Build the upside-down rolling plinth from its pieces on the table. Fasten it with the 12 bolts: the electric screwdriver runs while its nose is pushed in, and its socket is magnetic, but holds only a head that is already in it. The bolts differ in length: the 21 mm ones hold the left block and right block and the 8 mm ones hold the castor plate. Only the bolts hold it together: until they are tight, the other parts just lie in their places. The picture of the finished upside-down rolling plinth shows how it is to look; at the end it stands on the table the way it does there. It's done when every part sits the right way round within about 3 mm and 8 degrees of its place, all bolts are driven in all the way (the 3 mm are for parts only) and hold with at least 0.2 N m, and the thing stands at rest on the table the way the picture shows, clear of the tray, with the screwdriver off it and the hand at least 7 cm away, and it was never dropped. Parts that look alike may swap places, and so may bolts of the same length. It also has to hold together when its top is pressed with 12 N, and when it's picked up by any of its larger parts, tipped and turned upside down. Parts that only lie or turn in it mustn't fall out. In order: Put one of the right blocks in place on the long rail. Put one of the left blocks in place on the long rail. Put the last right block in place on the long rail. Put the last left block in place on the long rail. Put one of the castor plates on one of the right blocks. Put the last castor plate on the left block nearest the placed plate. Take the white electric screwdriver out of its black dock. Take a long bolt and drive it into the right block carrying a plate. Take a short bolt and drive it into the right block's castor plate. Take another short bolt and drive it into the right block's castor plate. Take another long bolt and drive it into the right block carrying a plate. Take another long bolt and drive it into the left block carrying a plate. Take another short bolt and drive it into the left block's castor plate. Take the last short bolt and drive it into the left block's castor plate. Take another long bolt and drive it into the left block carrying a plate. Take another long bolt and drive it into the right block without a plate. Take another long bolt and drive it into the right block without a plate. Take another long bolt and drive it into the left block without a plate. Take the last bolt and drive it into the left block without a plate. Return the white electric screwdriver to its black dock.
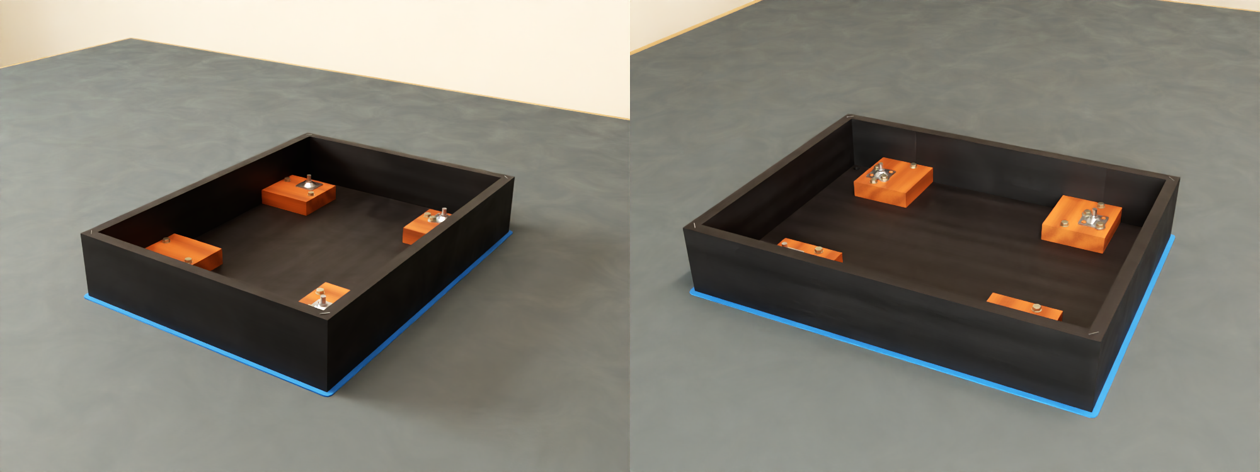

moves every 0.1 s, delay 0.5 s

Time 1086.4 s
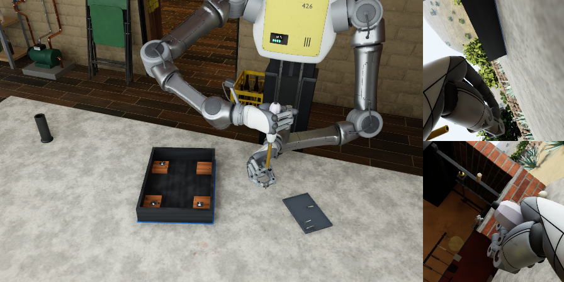C536 R560630467595496530530497405000t523566614i522544569m506544569r490540564e453625545 L544695459519526405598504521000t519455622i520444623m507453571r489454562e643681530

Lt499497499
Lt499497499
Lt499497499
Lt499497499
Lt499497499
Rm501504496 Lt499497499
Ri501506494 Lt499497499
Lt499497499
hold
Lt500497499
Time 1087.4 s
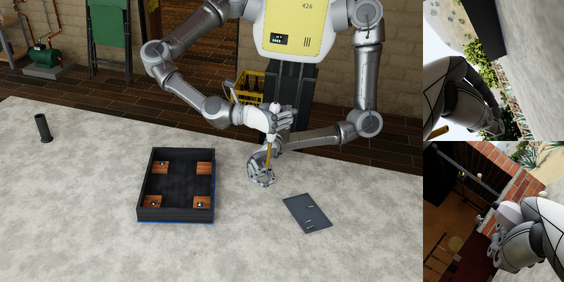C536 R560630467595496530530497405000t523566614i522544569m506544569r489540564e453625545 L545695459519526405598504521000t519455622i520444623m507453571r489454562e643681530

Lt500497499
Rr500507493 Lt500497499
Lt500497499
Lt500497499
Lt500497499
Rm499504496 Lt500497499
Lt500497499
Lt500497499
Lt500497499
Lt500497499
Lt500497499
Lt500497499
Lt500497499
Rm501504497r499507494 Lt500497499
Lt500497499
Ri501506494 Lt500497499
Lt500497499
Lt500497499
Lt500497499
Lt500497499
Lt500497499
Rm499503496 Lt500497499
Lt500497499
Lt500497499
Lt500497499
Lt500497499
Lt500497499
Lt500497499
Lt500497499
Rm501504496 Lt500497499
Rr500507493 Lt500497499
Lt500497499
Lt500497499
Rr499507493 Lt500497499
Lt500497499
hold
hold
Rm499504497
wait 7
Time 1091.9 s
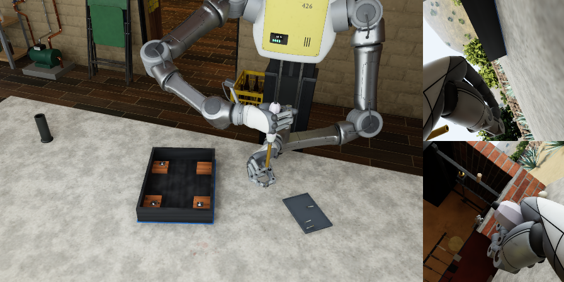C536 R560630467595496530530497405000t523566614i522544569m506543569r489540564e453625545 L545695459519526405598504521000t519455622i520444623m507453571r489454562e643681530

hold
Rm501503496
hold
hold
hold
Rr499507494
hold
hold
hold
Rm500504497
Rr500507494
Ri500507494
hold
Rm499503496
hold
hold
Ri501506493r499507493
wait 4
Rm501504497
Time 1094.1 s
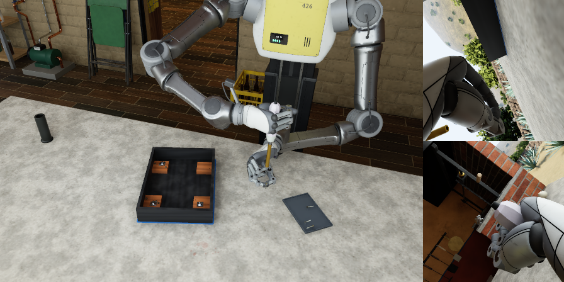C536 R560630467595496530530497405000t523566614i522545569m505544569r490540564e453625545 L545695459519526405598504521000t519455622i520444623m507453571r489454562e643681530

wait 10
Rm499503496
hold
hold
hold
hold
Rr500507493
hold
Rm501504497
hold
hold
hold
hold
Rr499507494
hold
hold
Ri501507494
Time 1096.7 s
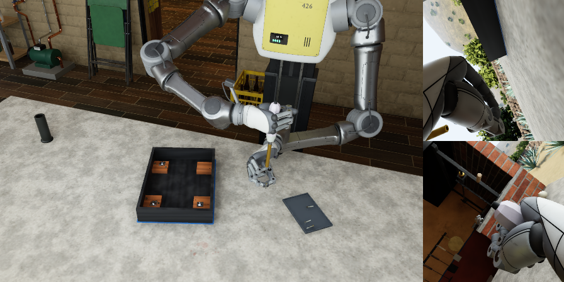C536 R560630467595496530530497405000t523566614i522544569m506544569r489540564e453625545 L545695459519526405598504521000t519455622i520444623m507453571r489454562e643681530

hold
Rm499503496
hold
hold
hold
hold
Ri501506494
hold
Rm501503497
hold
Rr500507493
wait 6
Rm499504497r499507493 L501497500500502500500
L501492501500508499500
L501486502501514499500e524487480
L502482501501519498500
Ri500506493m500503496 L503480500501523498500
L504479501502525498500
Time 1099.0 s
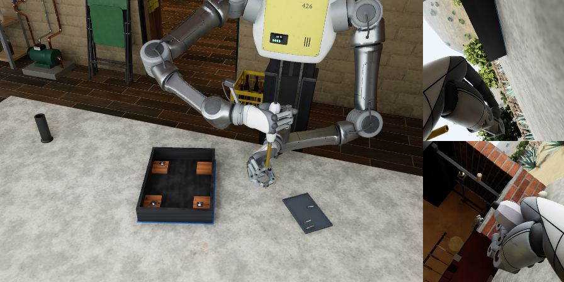C536 R560630467595496530530497405000t523566614i522545569m506544569r490540564e453625545 L544695459519526405598504521000t519455622i520444623m507453571r489454562e643681529

L503479502502523498500
L502483502501519498500
L502487501501514499500
L501493501501508500500
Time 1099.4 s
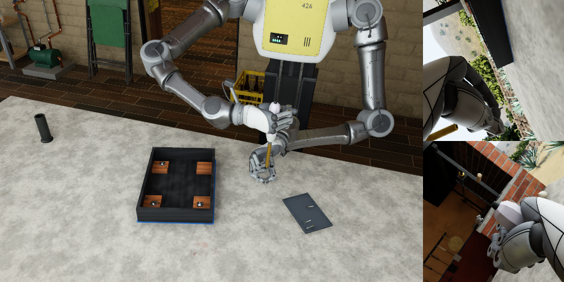C536 R560630467595496530530497405000t523566614i522545569m505544569r489540564e453625545 L544690459502526403600502503000t519455622i520444623m507453571r489454562e652676523

Rm501504497
hold
Ri501506494
hold
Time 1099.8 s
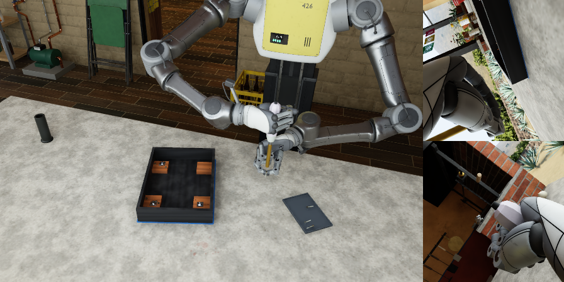C536 R560630467595496530530497405000t523566614i522544569m505543569r489540564e453625545 L544682460470528409595498469000t519455622i520444623m507453571r489454562e667661508

Rr499507494
hold
hold
Rm500503496
hold
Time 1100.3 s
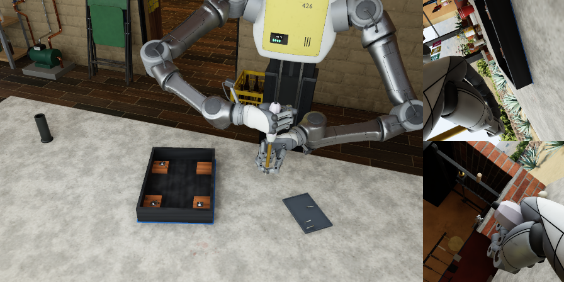C536 R560630467595496530530497405000t523566614i522544569m506543569r489540564e453625545 L543681460466529410593499465000t519455622i520444623m507453571r489454562e668660508

hold
hold
Rm499503496
hold
hold
Rm500504497
Rr500507493
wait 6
Rm501503496
hold
Lt501497499
Lt501497499
hold
hold
hold
Rm500504497
hold
hold
hold
Rm499503497r499507494
hold
hold
hold
Lt501497498
hold
Lt501497499
Lt501497499i500503499
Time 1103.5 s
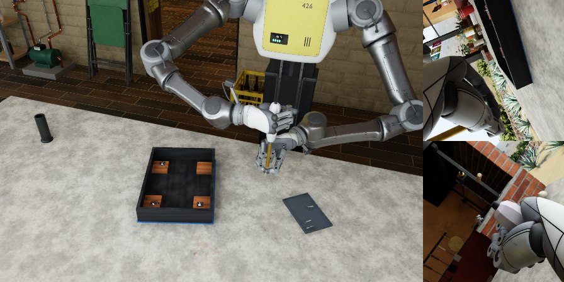C536 R560630467595496530530497405000t523566614i522545569m505544569r489540564e453625545 L543681460466529410593499465000t519455622i520444623m507453571r489454562e668660508

Rm501503496 Lt501497499
Rr499507493 Lt501497499
Lt501497499
Lt501496498
hold
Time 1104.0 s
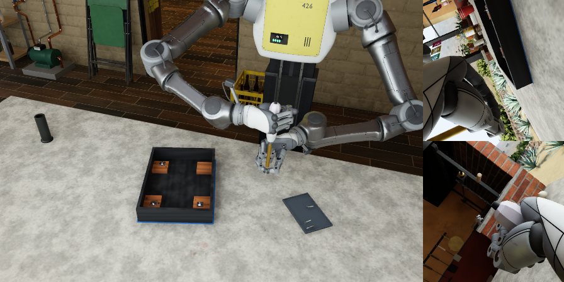C536 R560630467595496530530497405000t523566614i522545569m505544569r489540564e453625545 L543681460466529410593499465000t519455622i520444623m507453571r489454562e668660508

hold
Lt501497499
Rm500504497 Lt501497499
Lt501497499
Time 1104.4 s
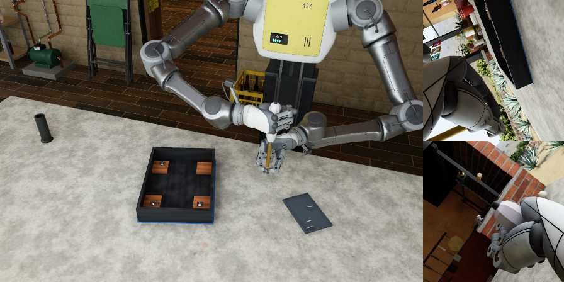C536 R560630467595496530530497405000t523566614i522544569m506543569r489540564e453625545 L543681460466529410593499465000t519455622i520444623m507453571r489454562e668660508

Lt501497498
hold
Rr500507493 Lt501497499
Lt501496499
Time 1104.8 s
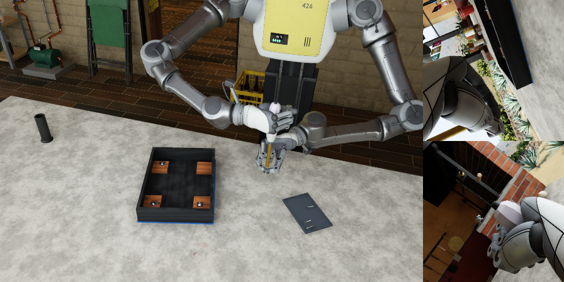C536 R560630467595496530530497405000t523566614i522544569m506543569r489540564e453625545 L543681460466529410593499465000t519455622i520444623m507453571r489454562e668660508

Lt501496499
Rm499503496
Li501504498
hold
